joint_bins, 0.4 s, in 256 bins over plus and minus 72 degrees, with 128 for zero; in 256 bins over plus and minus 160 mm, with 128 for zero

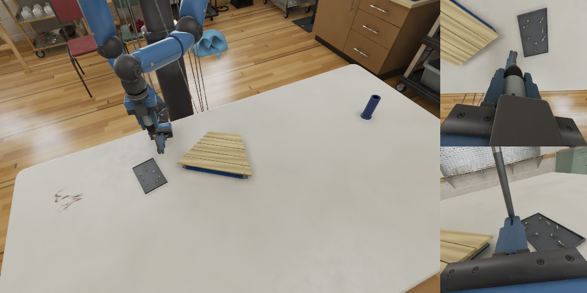R joints -38 -11 52 -116 -62 -36, 411 -183 77, 96 -26 -10, -26 -97 0, 2. L joints -50 30 73 0 -102 37, 423 -186 235, 0 0 -100, -22 -98 0, 33. Torso joints 821. Base. Camera 1102 -160 832, -61 20 -76, 38 92 -6

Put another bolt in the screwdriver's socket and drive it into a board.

128 128 128 128 128 128 46 128 128 128 128 128 128 0 128 128 128 128
